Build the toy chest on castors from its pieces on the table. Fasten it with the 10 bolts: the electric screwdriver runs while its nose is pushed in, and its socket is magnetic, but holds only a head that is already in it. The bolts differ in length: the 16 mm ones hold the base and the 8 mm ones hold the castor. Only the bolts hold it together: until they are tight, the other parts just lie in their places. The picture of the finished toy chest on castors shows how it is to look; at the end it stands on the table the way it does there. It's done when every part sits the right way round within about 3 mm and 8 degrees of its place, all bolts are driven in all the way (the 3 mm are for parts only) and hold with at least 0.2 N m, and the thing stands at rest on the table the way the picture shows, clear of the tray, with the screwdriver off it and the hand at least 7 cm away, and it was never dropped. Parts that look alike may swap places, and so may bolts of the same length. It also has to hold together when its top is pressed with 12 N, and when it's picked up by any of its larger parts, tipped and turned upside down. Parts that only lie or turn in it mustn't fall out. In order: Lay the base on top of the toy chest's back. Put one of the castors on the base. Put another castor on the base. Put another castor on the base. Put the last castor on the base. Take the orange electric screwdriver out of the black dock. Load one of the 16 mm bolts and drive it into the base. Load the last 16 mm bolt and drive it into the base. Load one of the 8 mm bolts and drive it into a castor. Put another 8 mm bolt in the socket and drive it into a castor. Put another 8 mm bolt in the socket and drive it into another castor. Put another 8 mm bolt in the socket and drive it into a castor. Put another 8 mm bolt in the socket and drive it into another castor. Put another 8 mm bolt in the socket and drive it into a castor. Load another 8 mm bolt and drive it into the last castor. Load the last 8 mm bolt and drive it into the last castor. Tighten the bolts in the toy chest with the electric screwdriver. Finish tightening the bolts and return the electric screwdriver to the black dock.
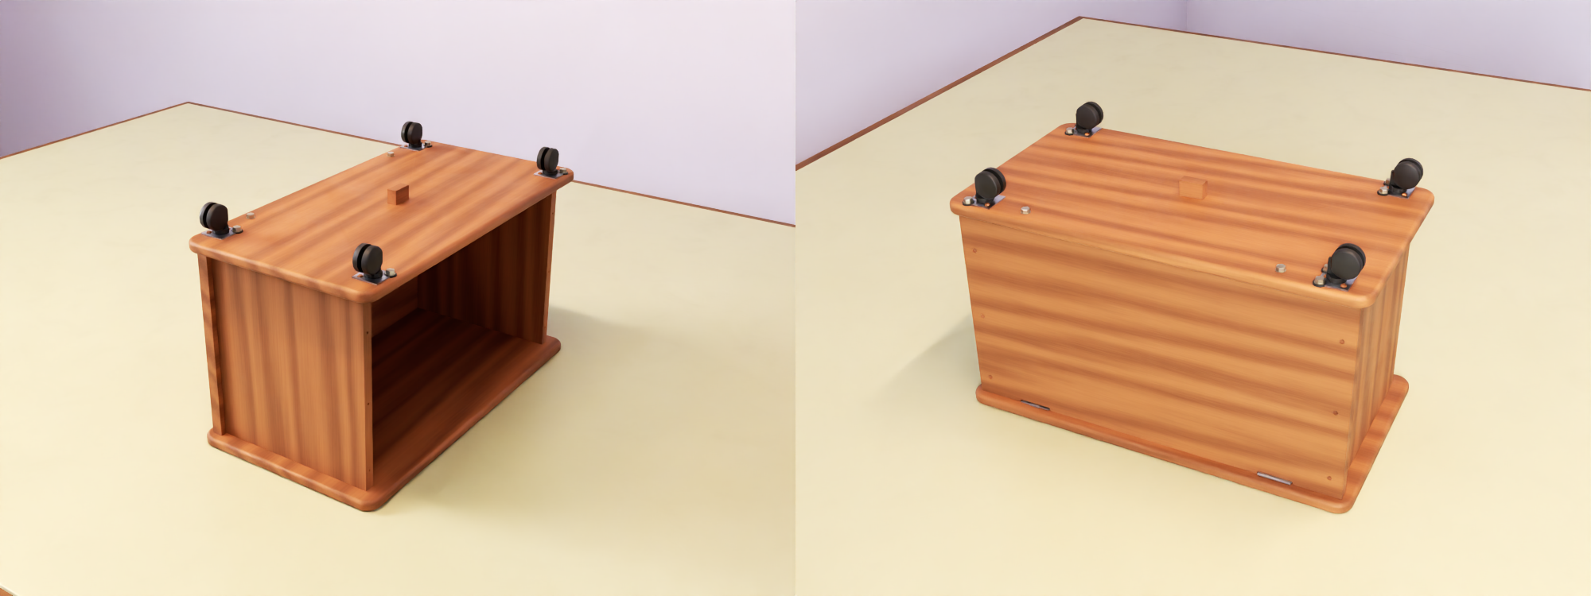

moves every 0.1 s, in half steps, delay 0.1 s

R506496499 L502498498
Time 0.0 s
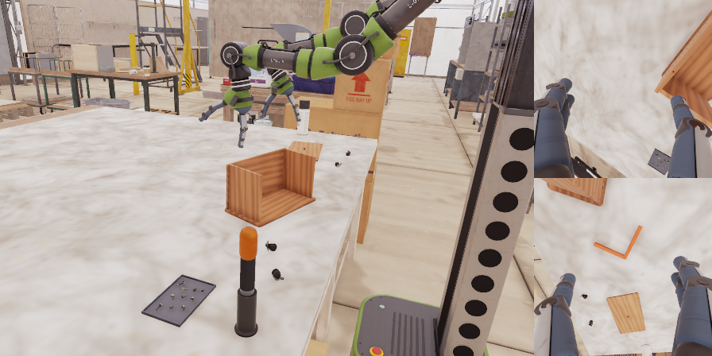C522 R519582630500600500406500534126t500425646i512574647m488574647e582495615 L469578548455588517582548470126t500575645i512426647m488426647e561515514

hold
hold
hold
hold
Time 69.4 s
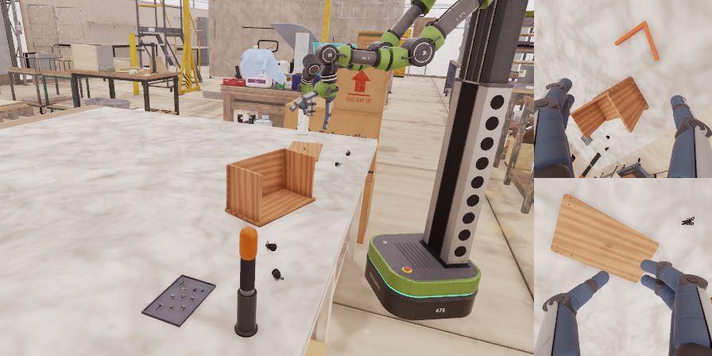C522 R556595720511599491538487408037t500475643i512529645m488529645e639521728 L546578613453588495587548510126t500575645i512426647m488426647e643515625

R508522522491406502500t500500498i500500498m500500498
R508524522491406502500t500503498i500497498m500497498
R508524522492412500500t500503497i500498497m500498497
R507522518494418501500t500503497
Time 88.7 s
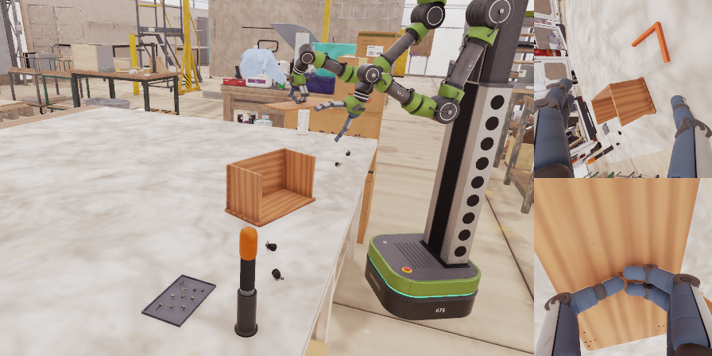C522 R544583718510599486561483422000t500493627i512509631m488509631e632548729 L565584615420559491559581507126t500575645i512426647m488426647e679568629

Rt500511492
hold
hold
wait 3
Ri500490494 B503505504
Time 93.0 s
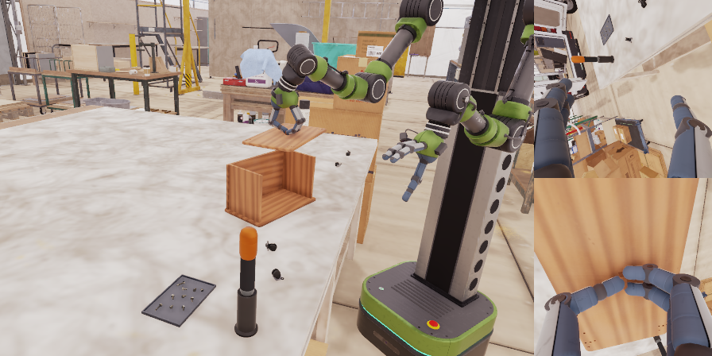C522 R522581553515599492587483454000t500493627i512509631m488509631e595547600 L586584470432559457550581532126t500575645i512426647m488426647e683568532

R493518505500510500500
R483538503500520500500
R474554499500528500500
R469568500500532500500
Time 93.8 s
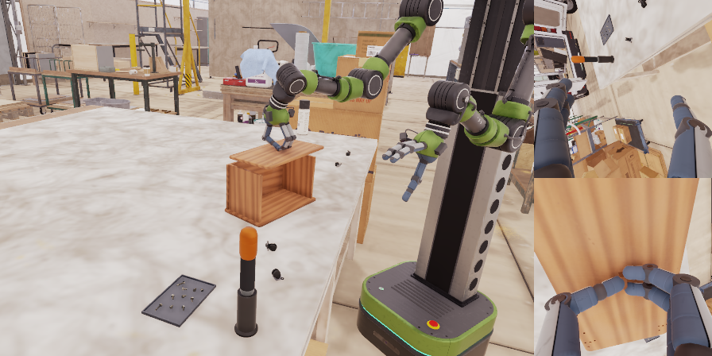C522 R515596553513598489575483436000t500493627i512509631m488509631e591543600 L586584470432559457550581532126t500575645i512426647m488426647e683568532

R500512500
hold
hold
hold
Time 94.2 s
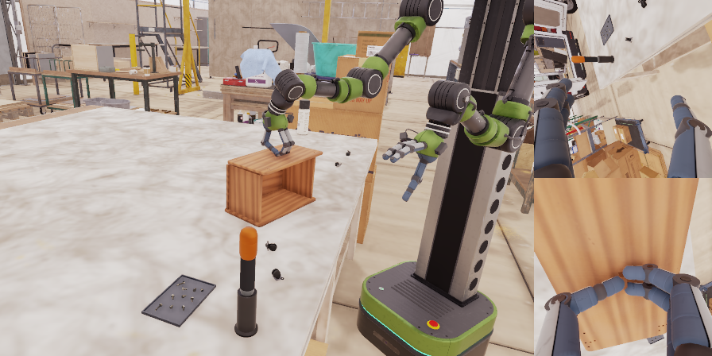C522 R514600553513599488574483435000t500493627i512509631m488509631e591542599 L586584470432559457550581532126t500575645i512426647m488426647e683568532

R502496502
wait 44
R499498504
R494498509500502500500
R491498513
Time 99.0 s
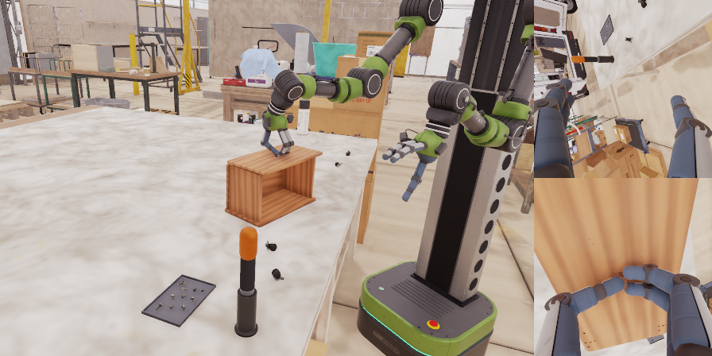C522 R514600553513599488574483435000t500493627i512509631m488509631e591542599 L586584470432559457550581532126t500575645i512426647m488426647e683568532

R491498515500504500500
R494498511
hold
R499496504
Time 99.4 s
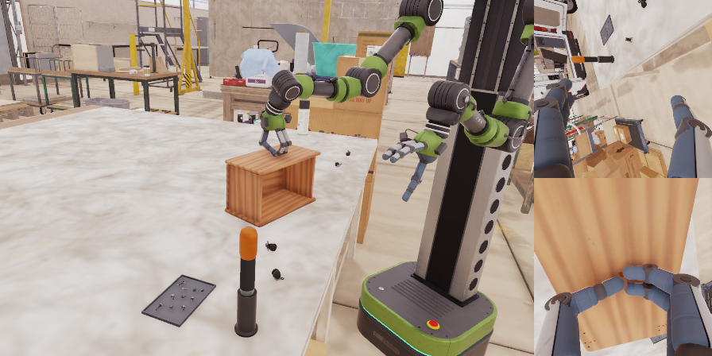C522 R512600555513598488573483434000t500493627i512509631m488509631e589542600 L586584470432559457550581532126t500575645i512426647m488426647e683568532

hold
hold
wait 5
Rt500511491
hold
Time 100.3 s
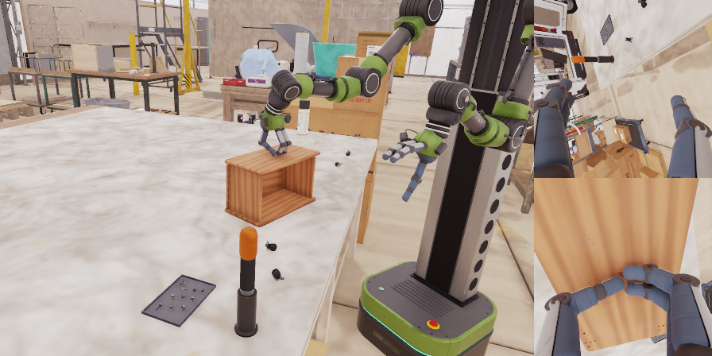C522 R512600555513599488573483434000t500493627i512509631m488509631e589542600 L586584470432559457550581532126t500575645i512426647m488426647e683568532

Ri500491495
Rt500511492m500489493
hold
hold
hold
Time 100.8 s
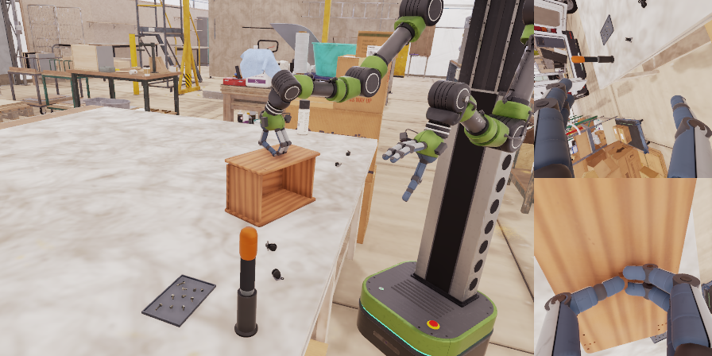C522 R512600555513599488573483434000t500493627i512509631m488509631e589542600 L586584470432559457550581532126t500575645i512426647m488426647e683568532

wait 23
R504500503
R503502505
R503504505
R504504503
R502504500
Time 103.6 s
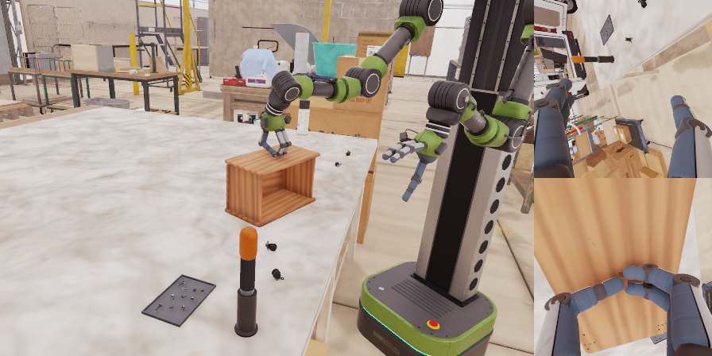C522 R512601555513599488573483434000t500493627i512509631m488509631e589542600 L586584470432559457550581532126t500575645i512426647m488426647e683568532

R502506500
R502506500
Ri500490494
R504502501
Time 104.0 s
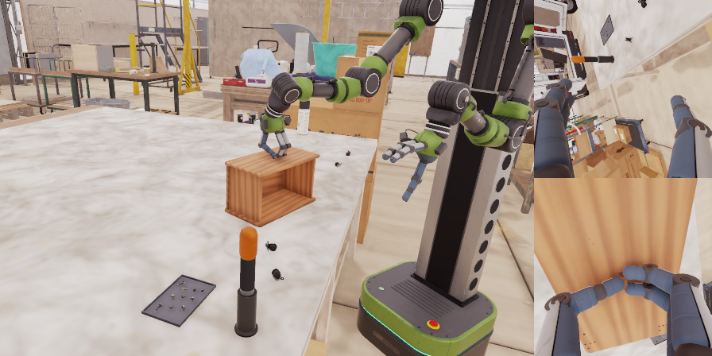C522 R512602555512599488573483434000t500493626i512509631m488509631e589542600 L586584470432559457550581532126t500575645i512426647m488426647e683568532

R502496502
hold
hold
hold
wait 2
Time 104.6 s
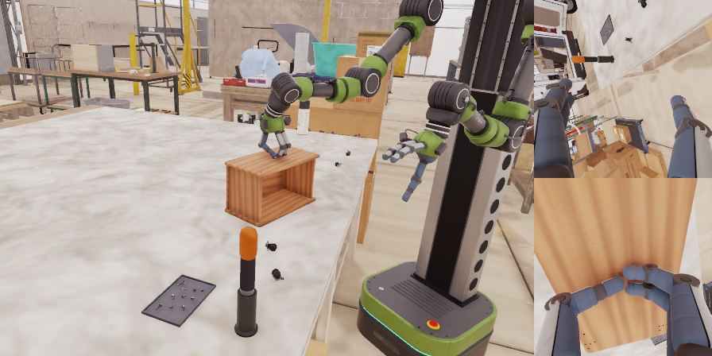C522 R512602555513598488573483434000t500493626i512509631m488509631e589542600 L586584470432559457550581532126t500575645i512426647m488426647e683568532

hold
hold
hold
hold
hold
hold
R504496501t500511493
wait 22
R504498503
R501498504
R501498506
R501498506m500488492
R501498506
R503498507
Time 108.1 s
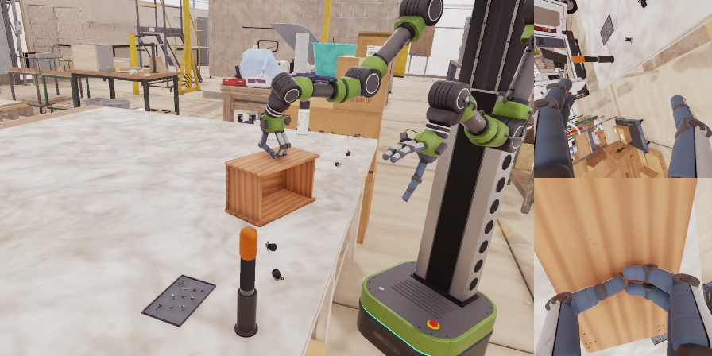C522 R512602556513598488573483434000t500494626i512509631m488509631e589542600 L586584470432559457550581532126t500575645i512426647m488426647e683568532

hold
hold
R503500505t500510494
hold
hold
hold
Ri500489493
hold
hold
hold
hold
hold
hold
hold
hold
hold
hold
Rm500487491
Rt500509494
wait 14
Rt500509495
hold
Rt500506496i500492495m500491494
Rt500502499i500498499m500497499
Rt500499500i500501500m500501500
Rt500497500i500503500m500503500
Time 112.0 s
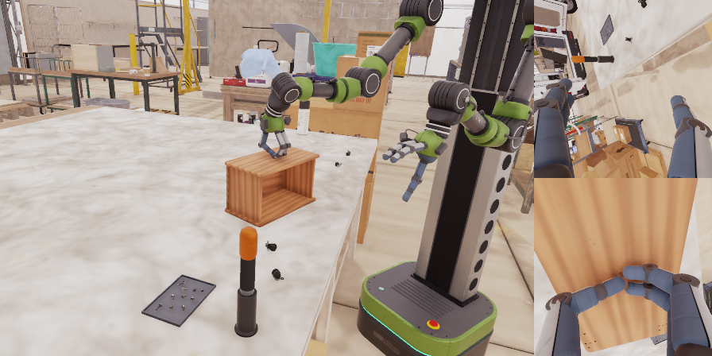C522 R512602556512599488573483434000t500494626i512509631m488509631e589542600 L586584470432559457550581532126t500575645i512426647m488426647e683568532

Rt500496500i500504500m500504500
Rt500495501i500505500m500504500
Rt500494502i500505500m500505500
Rt500494502
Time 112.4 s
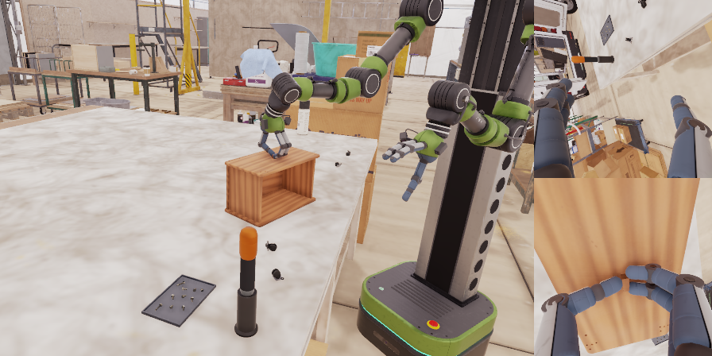C522 R512602556513599488573483434006t500490627i512513631m488513631e589542601 L586584470432559457550581532126t500575645i512426647m488426647e683568532

R502498500t500495502i500502499m500502499
Rt500495502
Rt500495502
hold
Rt500496502
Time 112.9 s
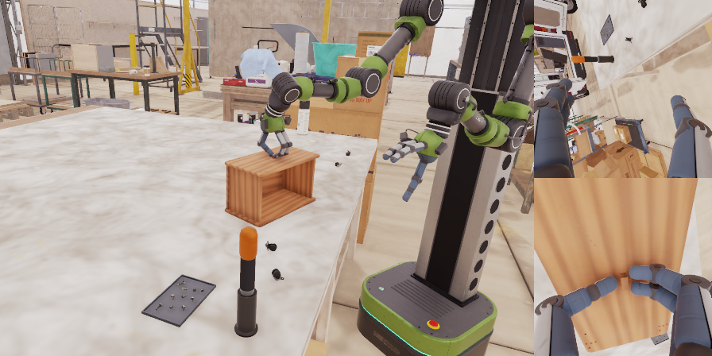C522 R512602556512599488573483434015t500484628i512516630m488516630e589542600 L586584470432559457550581532126t500575645i512426647m488426647e683568532

R502502502t500496503
Rt500496503
Rt500495503
Rt500495503
hold
Rt500495503
hold
hold
Rt500495503
Rt500495504
Rt500494504
hold
hold
hold
hold
hold
hold
Rt500494503
hold
hold
hold
Rt500493503
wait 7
Rt500495503
hold
hold
hold
hold
R501496504t500492503i500502500m500502500
R501474504
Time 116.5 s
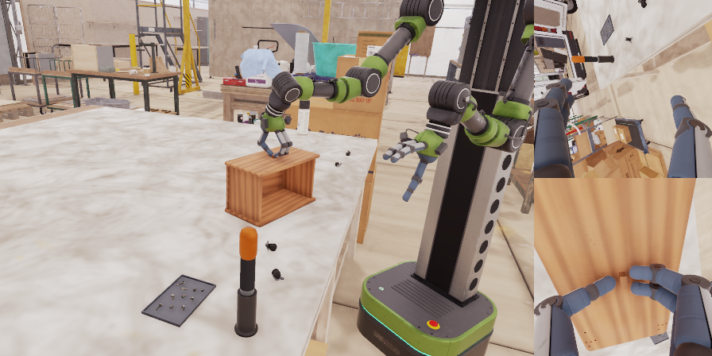C522 R512601556512599488573483434016t500483630i512516630m488516630e589542600 L586584470432559457550581532126t500575645i512426647m488426647e683568532

R501452504t500490502i500504500m500503500
R504436503t500496500
R506440503t500502498m500502500
R506460503t500505498
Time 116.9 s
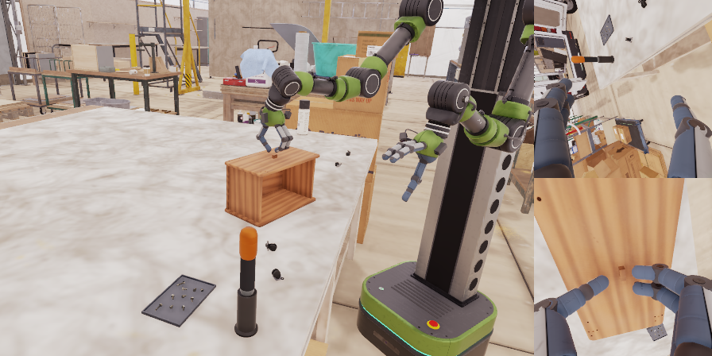C522 R512595556512599488573483434028t500473632i512519630m488519630e589542601 L586584470432559457550581532126t500575645i512426647m488426647e683568532

hold
hold
hold
hold
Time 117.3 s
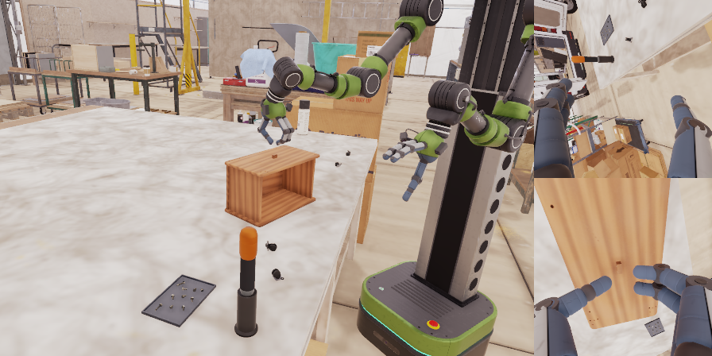C522 R513591556512599488573483434025t500478630i512520630m488520631e589542600 L586584470432559457550581532126t500575645i512426647m488426647e683568532

hold
hold
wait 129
Rt500499501i500501502m500501502
Rt500490509i500510509m500510509
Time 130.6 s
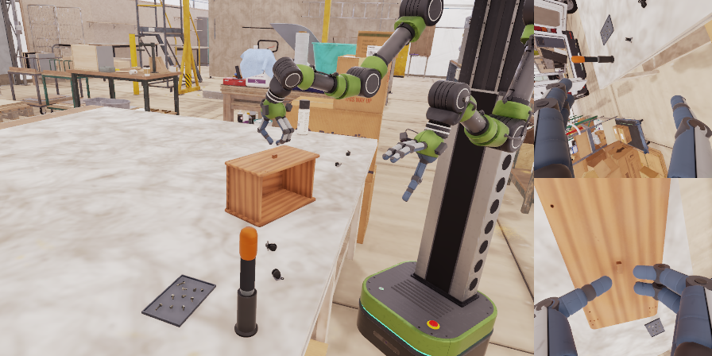C522 R513591556513599488573483434025t500478630i512520630m488520631e589542600 L586584470432559457550581532126t500575645i512426647m488426647e683568532

Rt500471517i500528517m500529517
Rt500459514i500543514m500543514
Rt500460506i500538507m500538507
Rm500522500
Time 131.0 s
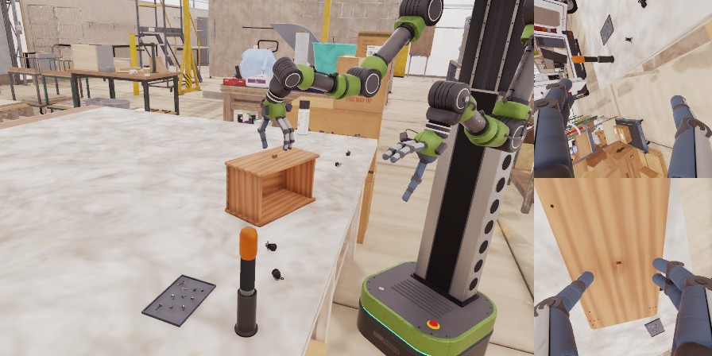C522 R513591556513599488573483434095t500444647i512555649m488556649e589542600 L586584470432559457550581532126t500575645i512426647m488426647e683568532

Rt500488498i500513498m500512498
hold
Rm500504499
Rt500499500
hold
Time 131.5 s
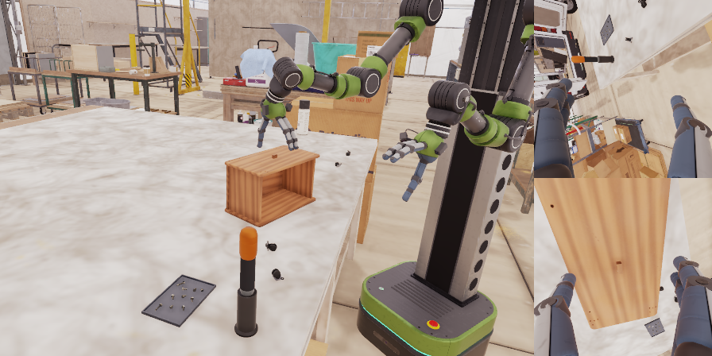C522 R513591556513599488573483434126t500425646i512574647m488573647e589542600 L586584470432559457550581532126t500575645i512426647m488426647e683568532

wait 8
R502492500
R502484500
R502466500
R501450506500502500500t500504500i500496500m500496500
R499436535500506498500t500505500i500495500
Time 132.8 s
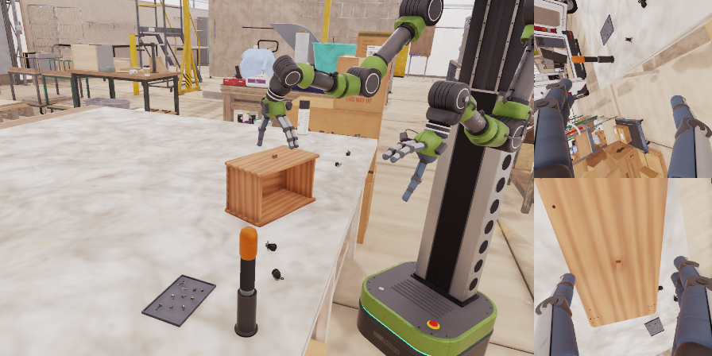C522 R513589556513599488573483434126t500425646i512574647m488574647e589542600 L586584470432559457550581532126t500575645i512426647m488426647e683568532

R499432567501512494500t500508500i500492500m500492500
R501444602501516494500t500508500i500495500m500495500
R501462622501520496500t500505501i500497501m500496501
R505484633500520500500t500513503i500490502m500490502
